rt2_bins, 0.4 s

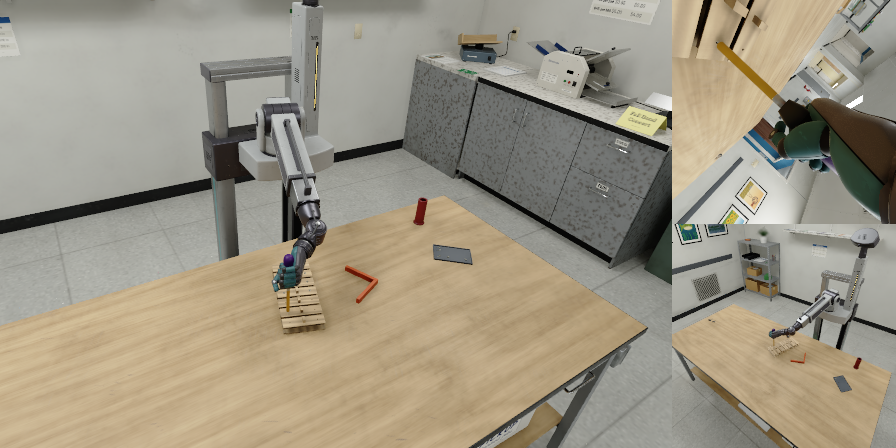R 650 -329 931, -7 -99 -10, 98 -5 -21, 0, tips 36 65 102, 19 31 74, 5 29 74, -8 26 68, -20 28 67. Base. Camera 1591 -749 1815, -69 47 -55, 53 85 6

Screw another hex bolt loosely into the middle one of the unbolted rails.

0 128 128 126 128 128 128 255 128 128 128 128 128 128 128 128 128 127 129 128 128 128 128 128 128 128
